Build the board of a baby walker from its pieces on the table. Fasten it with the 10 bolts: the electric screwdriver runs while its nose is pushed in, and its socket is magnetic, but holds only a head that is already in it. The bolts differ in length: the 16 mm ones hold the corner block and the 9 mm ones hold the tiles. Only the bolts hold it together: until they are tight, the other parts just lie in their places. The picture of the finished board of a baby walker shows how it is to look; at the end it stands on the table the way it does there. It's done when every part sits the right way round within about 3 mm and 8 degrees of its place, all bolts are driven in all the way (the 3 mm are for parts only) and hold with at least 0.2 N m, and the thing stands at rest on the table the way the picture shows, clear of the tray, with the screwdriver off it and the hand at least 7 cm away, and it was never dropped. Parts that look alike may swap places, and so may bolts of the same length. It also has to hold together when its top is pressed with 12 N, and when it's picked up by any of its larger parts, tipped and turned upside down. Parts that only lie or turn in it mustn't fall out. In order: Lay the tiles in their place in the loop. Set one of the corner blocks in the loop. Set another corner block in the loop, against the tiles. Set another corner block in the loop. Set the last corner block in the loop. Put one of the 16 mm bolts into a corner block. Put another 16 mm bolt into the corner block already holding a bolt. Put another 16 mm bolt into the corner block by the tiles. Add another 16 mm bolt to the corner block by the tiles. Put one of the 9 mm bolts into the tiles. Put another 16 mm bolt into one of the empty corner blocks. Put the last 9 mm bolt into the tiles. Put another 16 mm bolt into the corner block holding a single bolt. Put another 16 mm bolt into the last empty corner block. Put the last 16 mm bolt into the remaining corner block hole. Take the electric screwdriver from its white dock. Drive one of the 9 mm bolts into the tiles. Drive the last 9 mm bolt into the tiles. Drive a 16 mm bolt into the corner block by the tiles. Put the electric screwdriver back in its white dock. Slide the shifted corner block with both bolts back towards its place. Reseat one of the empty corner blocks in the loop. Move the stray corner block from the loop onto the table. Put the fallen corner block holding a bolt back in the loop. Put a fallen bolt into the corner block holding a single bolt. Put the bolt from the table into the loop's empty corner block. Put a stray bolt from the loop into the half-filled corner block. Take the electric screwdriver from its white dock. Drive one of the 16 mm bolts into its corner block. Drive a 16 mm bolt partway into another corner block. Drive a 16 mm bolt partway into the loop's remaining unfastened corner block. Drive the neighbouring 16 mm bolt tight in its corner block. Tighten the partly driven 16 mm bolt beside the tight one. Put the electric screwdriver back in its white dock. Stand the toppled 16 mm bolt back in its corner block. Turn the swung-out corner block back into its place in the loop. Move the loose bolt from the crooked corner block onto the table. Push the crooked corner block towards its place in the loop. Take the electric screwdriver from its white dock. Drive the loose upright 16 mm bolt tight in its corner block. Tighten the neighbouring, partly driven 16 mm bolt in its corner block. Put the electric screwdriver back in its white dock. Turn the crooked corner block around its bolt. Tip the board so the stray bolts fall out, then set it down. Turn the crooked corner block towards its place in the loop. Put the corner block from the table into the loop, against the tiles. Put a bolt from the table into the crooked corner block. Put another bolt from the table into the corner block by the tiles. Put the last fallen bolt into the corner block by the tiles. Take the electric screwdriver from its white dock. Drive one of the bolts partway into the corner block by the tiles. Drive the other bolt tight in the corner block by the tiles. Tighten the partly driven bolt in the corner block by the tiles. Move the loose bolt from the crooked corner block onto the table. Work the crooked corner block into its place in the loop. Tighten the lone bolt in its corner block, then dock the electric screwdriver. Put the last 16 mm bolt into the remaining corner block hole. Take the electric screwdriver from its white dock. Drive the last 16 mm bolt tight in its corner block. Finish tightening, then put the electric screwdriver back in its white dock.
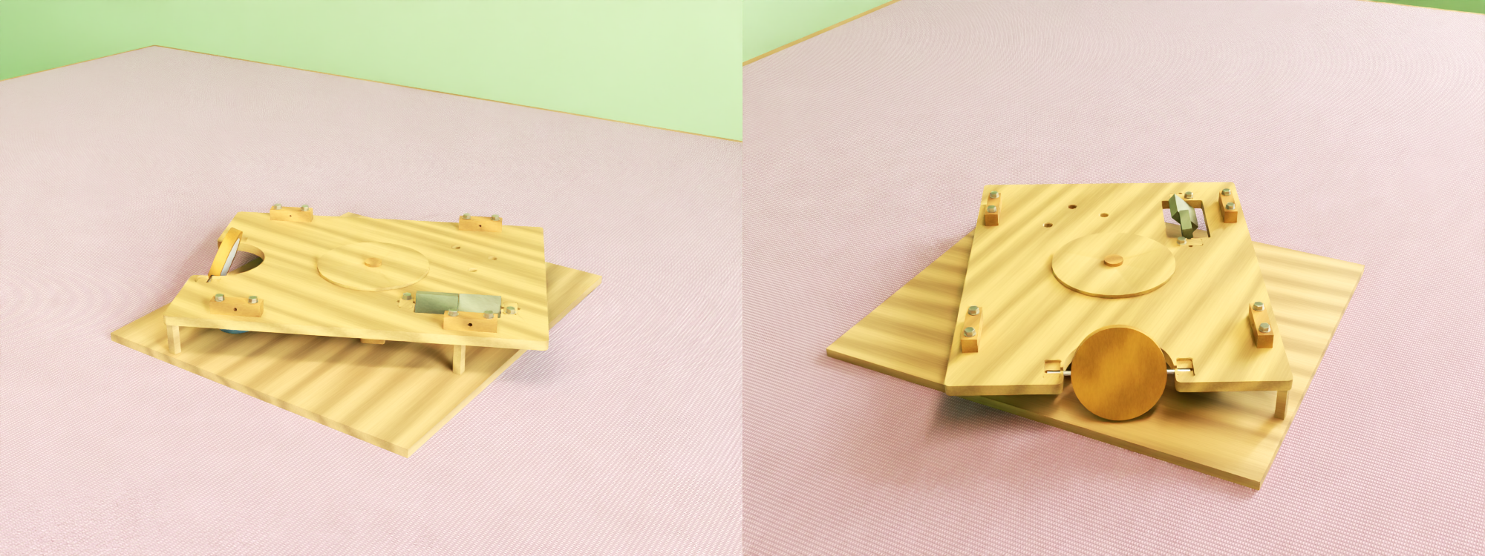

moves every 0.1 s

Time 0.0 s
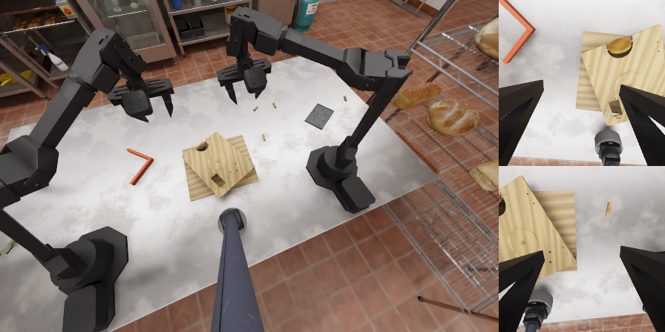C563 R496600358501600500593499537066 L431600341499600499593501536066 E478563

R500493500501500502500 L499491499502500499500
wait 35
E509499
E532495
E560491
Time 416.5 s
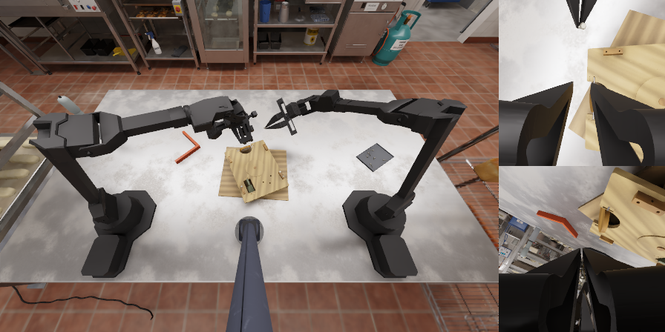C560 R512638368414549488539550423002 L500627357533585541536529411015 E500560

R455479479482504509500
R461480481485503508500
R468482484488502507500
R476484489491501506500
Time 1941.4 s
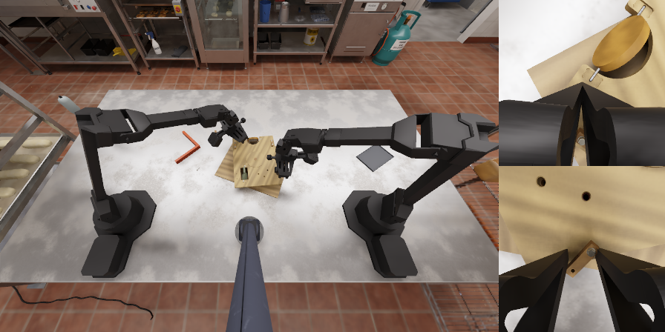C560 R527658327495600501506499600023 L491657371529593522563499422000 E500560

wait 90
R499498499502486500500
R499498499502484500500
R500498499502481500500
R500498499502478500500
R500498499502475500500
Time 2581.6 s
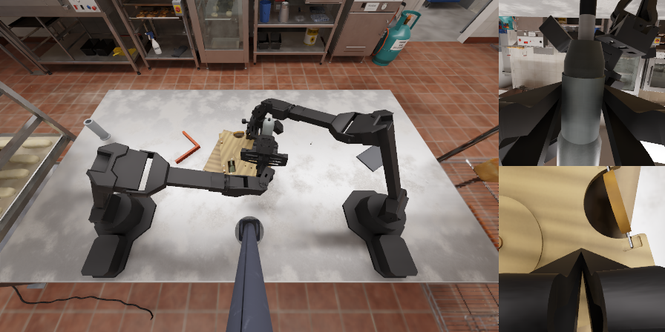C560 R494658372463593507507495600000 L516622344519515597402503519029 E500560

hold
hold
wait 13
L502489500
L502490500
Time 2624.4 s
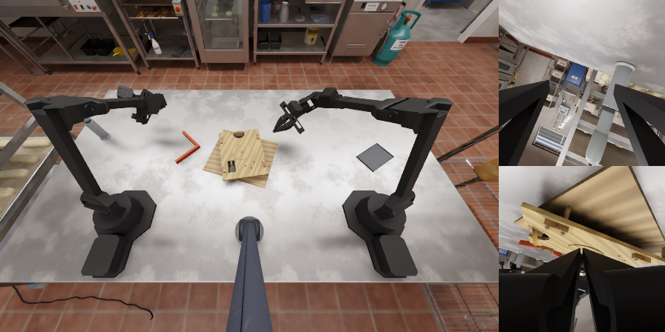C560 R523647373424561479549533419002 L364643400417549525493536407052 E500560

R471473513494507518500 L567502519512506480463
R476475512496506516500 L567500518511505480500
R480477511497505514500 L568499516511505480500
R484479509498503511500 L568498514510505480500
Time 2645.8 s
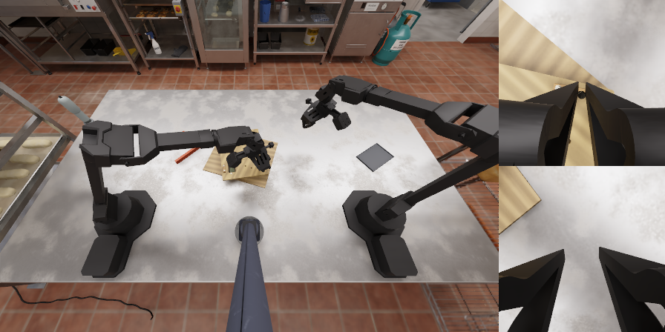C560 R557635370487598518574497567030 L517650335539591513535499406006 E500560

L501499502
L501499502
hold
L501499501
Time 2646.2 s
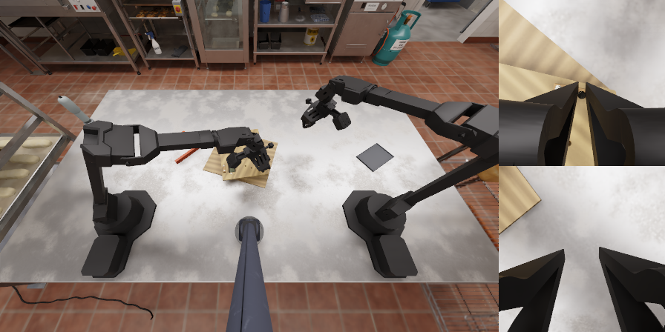C560 R557635370487598518574497567030 L517651335539591513535499406006 E500560

L501499501
L502499501
hold
L502497501
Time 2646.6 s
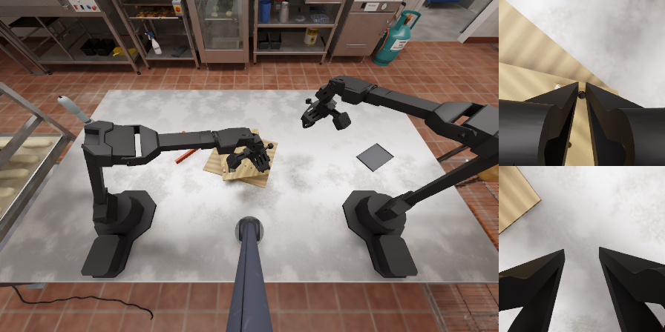C560 R557635370487598518574497567030 L517652335539591513535499406006 E500560

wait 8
L502495501
L502496501
L502497501
L502498502
L502498502
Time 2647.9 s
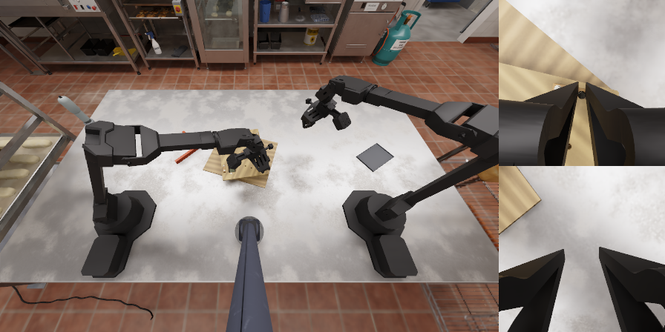C560 R557635370487598518574497567030 L517653335539591513535499406006 E500560

L502498502
L502498502
hold
hold
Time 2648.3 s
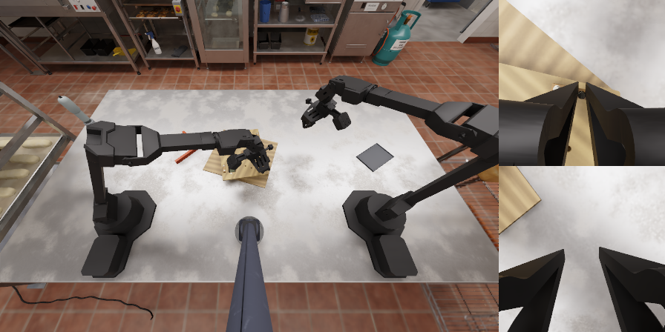C560 R557635370487598518574497567030 L517654335539591513535499406006 E500560

hold
hold
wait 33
L502492502501500498515
L504487502501500497505
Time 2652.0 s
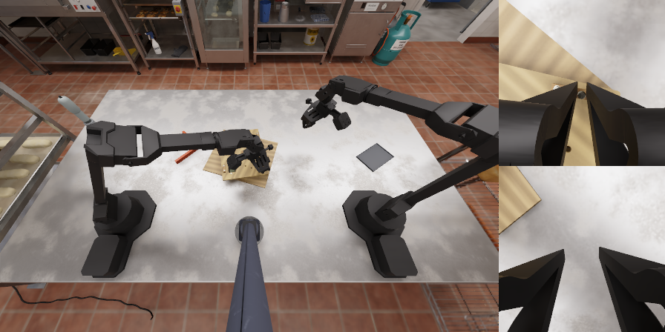C560 R557635370487598518574497567030 L517654335539591513535499406012 E500560

L504484502
hold
L504478502502500496500
L505467502502500495500
L501457506503500496500
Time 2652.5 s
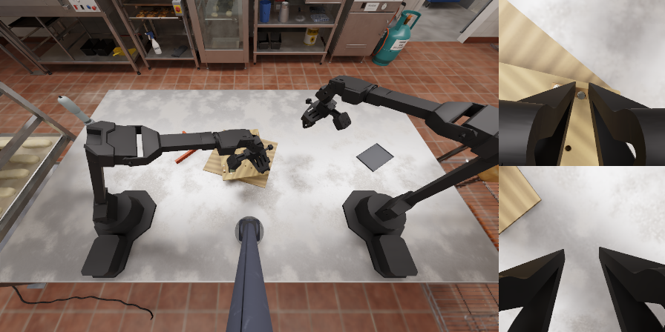C560 R557635370487598518574497567030 L517654335538592513535499406011 E500560

L494449513505500497500
L482451525507500500500
L469463538509500505500
L459474547510500509500
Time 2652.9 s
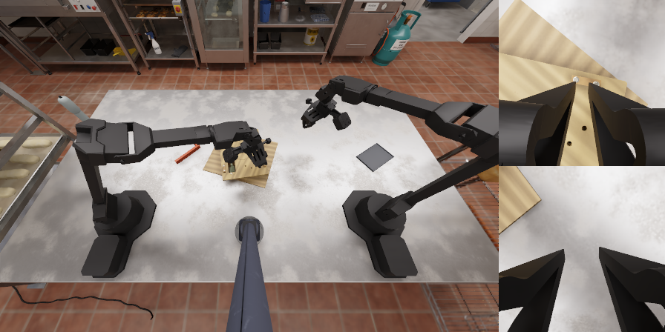C560 R557635370487598518574497567030 L512647339535592516534504406011 E500560

L453482551510500511500
L451485549510500512500
L451486547510500512500
L451485545510500512500
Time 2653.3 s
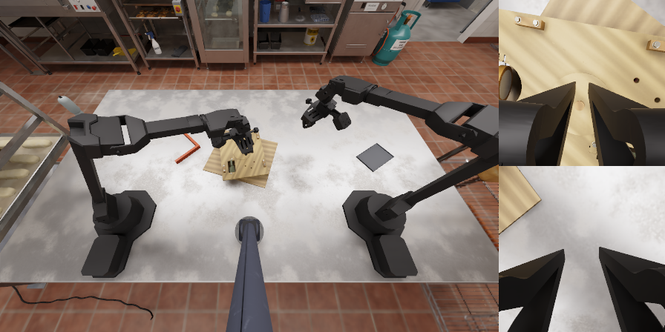C560 R557635370487598518574497567030 L497647355519595525532518407011 E500560

L449484543509501513500
L447483542508500513500
L445481541508500513500
L443481540507499514540
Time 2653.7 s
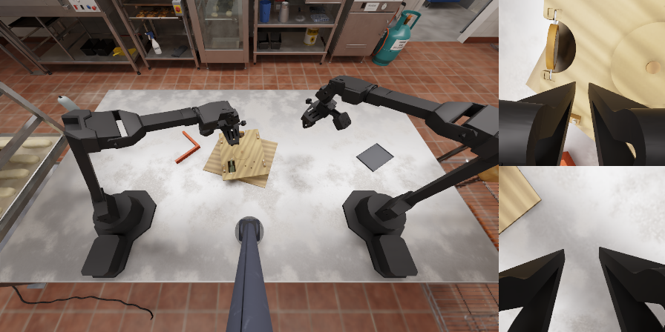C560 R557635370487598518574497567030 L480648368503595531526529408011 E500560

L441481538507499514540
L440482535506499515540
L439482533506499515535
L438481531505499515500
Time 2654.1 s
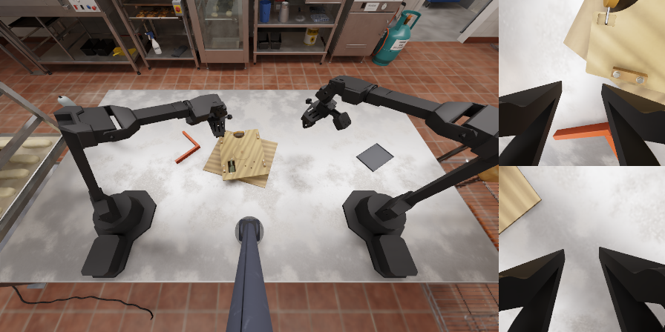C560 R557635370487598518574497567030 L461647379485593535520537409039 E500560

L437481528504498516500
L435480525504498516500
L434480522503498516500
L434479520503498516500
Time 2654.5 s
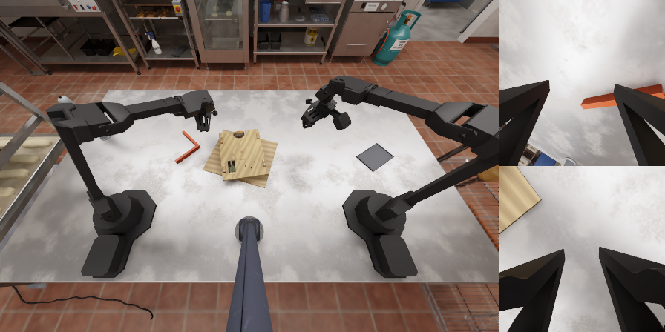C560 R557635370487598518574497567030 L441646387467587536514542410056 E500560

L433478518502498517500
L432478515501497518500
L432477513500497518500
L432477511500497518500
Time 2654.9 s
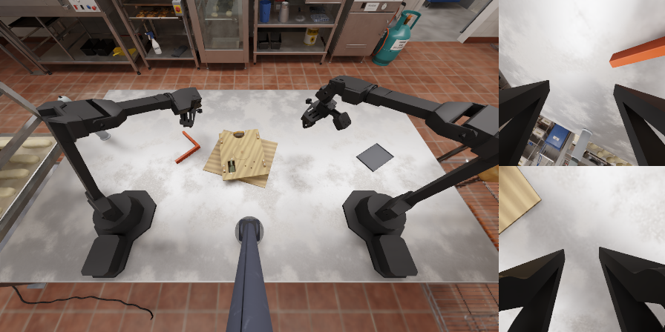C560 R557635370487598518574497567030 L420644391449579533507542409056 E500560

L432476509499497518500
L432476507499497518500
L431476504498496519500
L431477501497496519500
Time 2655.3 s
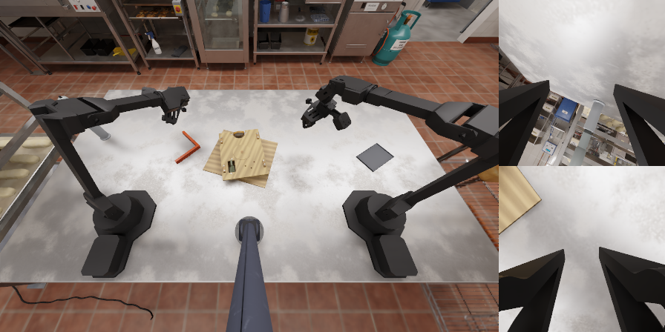C560 R557635370487598518574497567030 L398641394432568528501538408056 E500560

L430477499496496520500
L429476496495496520500
L429475493494496520500
L430474489493496520500
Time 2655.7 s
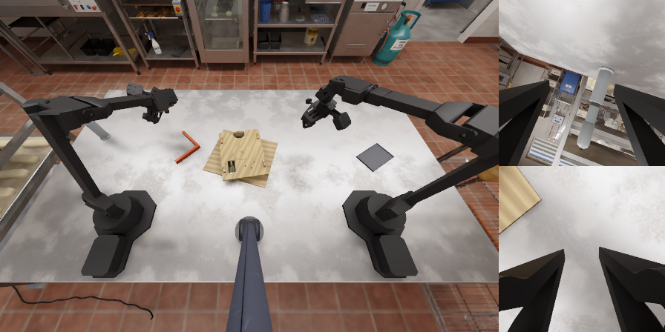C560 R557635370487598518574497567030 L376638393418553519497529404056 E500560

L433473486493496520500
L434473484492496520500
L435473483491496520500
L434475483491496519500
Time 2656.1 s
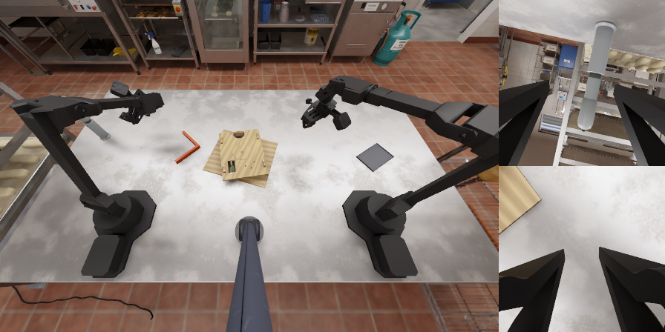C560 R557635370487598518574497567030 L355633388407536510496516401056 E500560

L435478483491496517500
L438483486493497513500
L445491491494498509500
L455497496497499506500
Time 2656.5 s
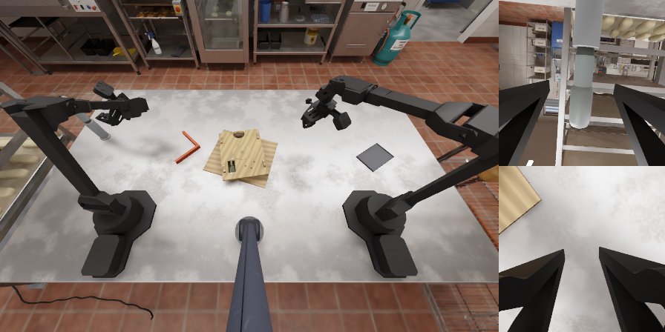C560 R557635370487598518574497567030 L335631383402522502499504400056 E500560

L467500500
L478501501
hold
hold
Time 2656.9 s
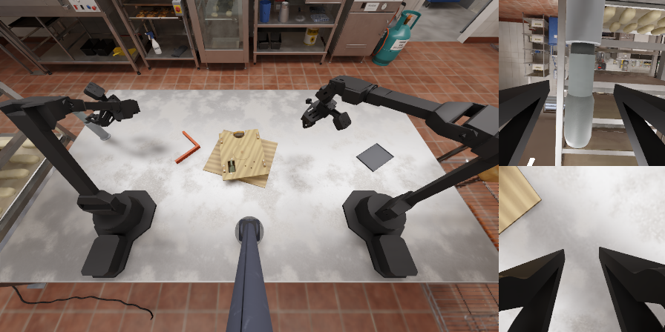C560 R557635370487598518574497567030 L326631382402519501499503400056 E500560

hold
hold
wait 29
L498497502501501500488
L494497502
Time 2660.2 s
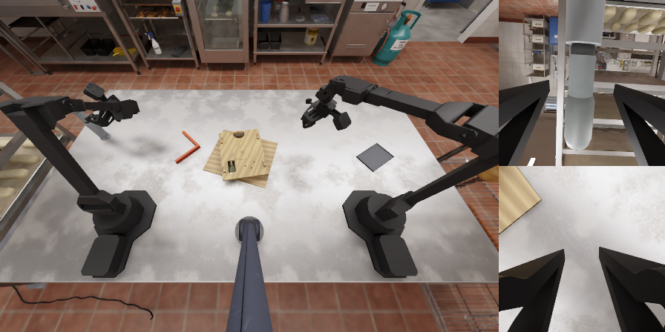C560 R557635370487598518574497567030 L326631383402519502499503400055 E500560

L488498503
L478500503
L470502503502500501500
L469501503
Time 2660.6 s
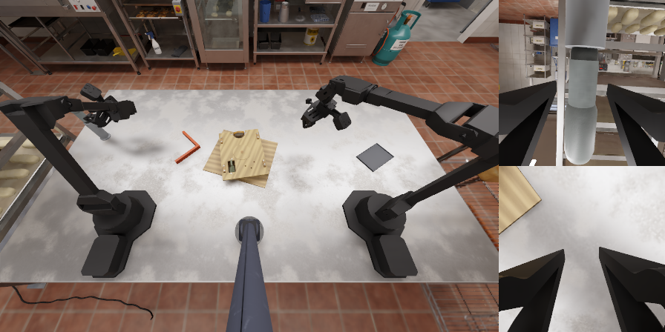C560 R557635370487598518574497567030 L321633383402520502498502400044 E500560

L472499504
L479497504
L485495505
L490494504
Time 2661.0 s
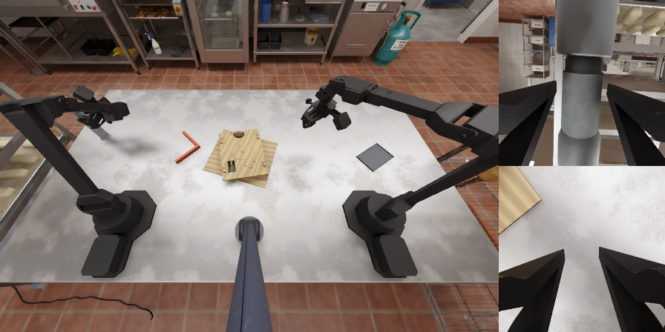C560 R557634370487598518574497567030 L314634382402520502499503400044 E500560

hold
L497494504502501501460
L498494504502501501460
L498494504502500500460
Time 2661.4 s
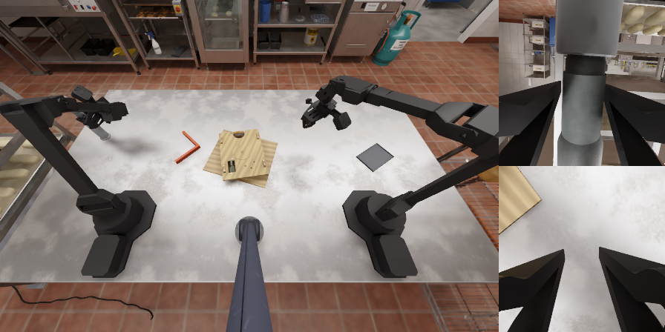C560 R557634370487597518574497567030 L313634383402520502498503400031 E500560

hold
hold
hold
hold
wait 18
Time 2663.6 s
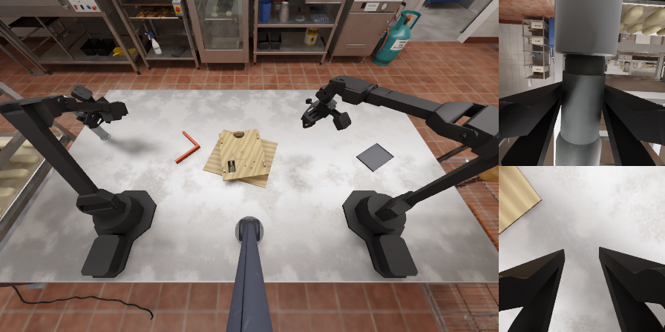C560 R557634370487597518574497567030 L313634383402520502499502400029 E500560

hold
hold
hold
hold
hold
hold
L499494504503501501500
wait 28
L499491503
L499478503504500502500
L500463503505500502500
L500446502
L500429502
L500419501507500503500
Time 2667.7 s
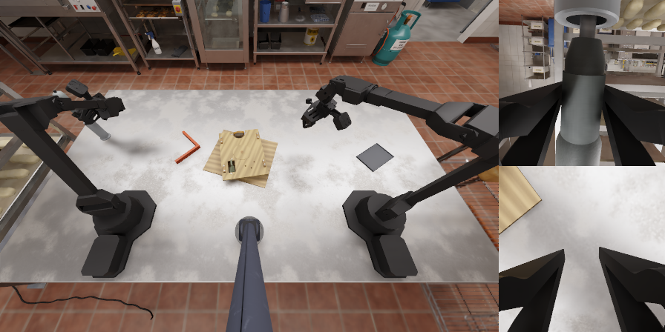C560 R557634370487597518574497567030 L313627383402520501499500400029 E500560

L501415501507501503500
L505415503507502503500
L513422509507504503500
L528445522505507502500
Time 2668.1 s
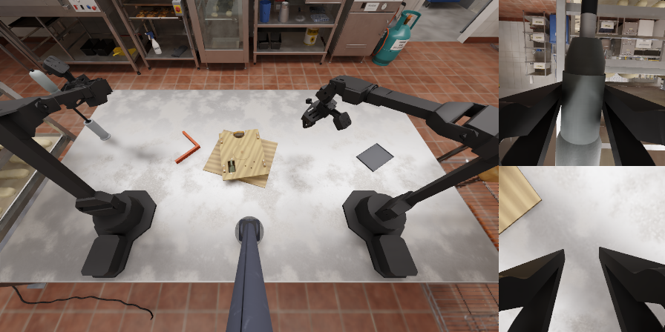C560 R557634370487597518574497567030 L313607384402519503497501400029 E500560

L542468533504511502500
L553482539504514501500
L558489540503515501500
L559492537502514501500
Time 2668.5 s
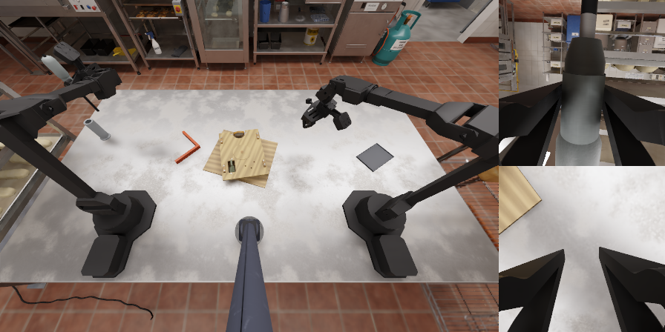C560 R557634370487597518574497567030 L328602395403519516484502401029 E500560

L559491534503514501500
L560491530503514501500
L561491527503514501500
L562491525503514501500
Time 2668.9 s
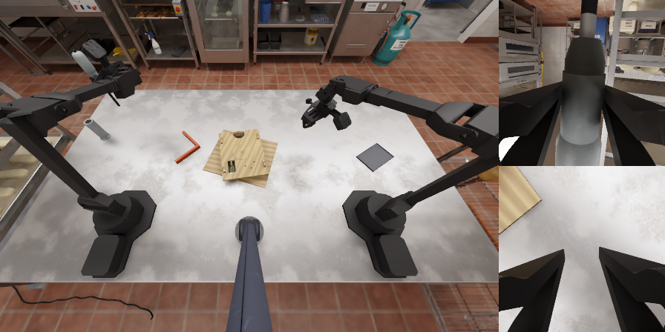C560 R557634370487597518574497567030 L347603405407520531468502405029 E500560

L563490523503514501500
L564488521504513501500
L565488518504513501500
L566487514504513500500
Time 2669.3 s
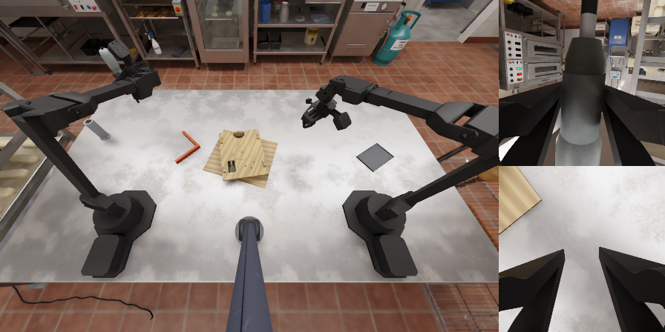C560 R557634370487597518574497567030 L367604412413519545455503411029 E500560

L566487512503514500500
L567487509503514500500
L567488507503514500500
L567489504503513500500
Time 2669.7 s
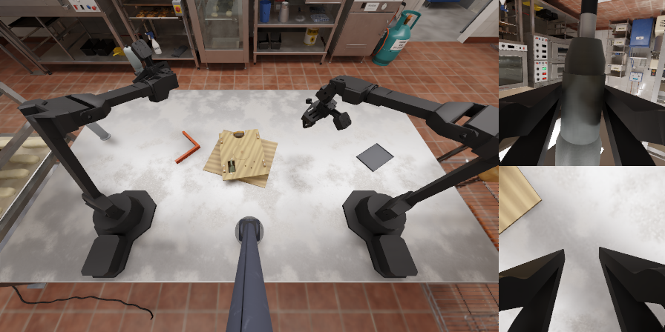C560 R557634370487597518574497567030 L389604415421519558441503419029 E500560

L567490501503513500500
L566490498503513499500
L566490495504513499500
L566490492504513499500
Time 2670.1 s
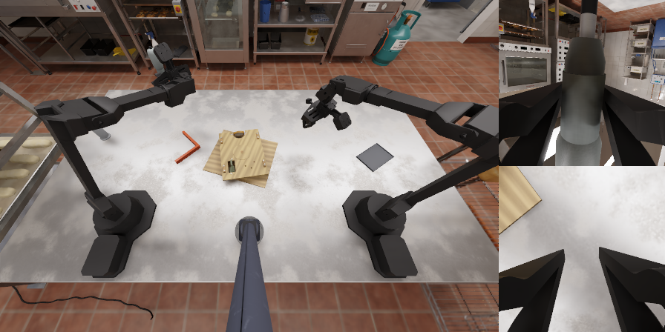C560 R557634370487597518574497567030 L410605414430519569430503428029 E500560

L567489489504513499500
L567488486503514499500
L567488483503514499500
L567488481503513499500
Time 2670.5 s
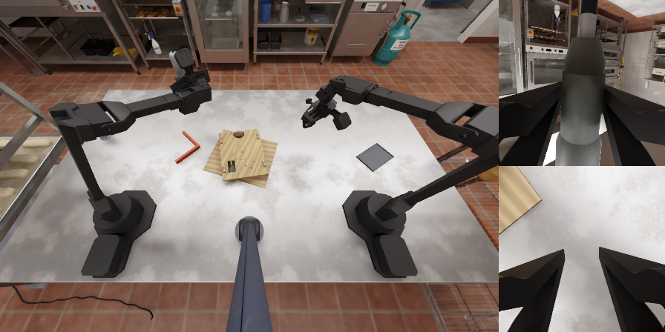C560 R557634370487597518574497567030 L431606410441519579420503440029 E500560

L566489479503513498500
L565489476503513498500
L563489473503513498500
L561489471503513498500
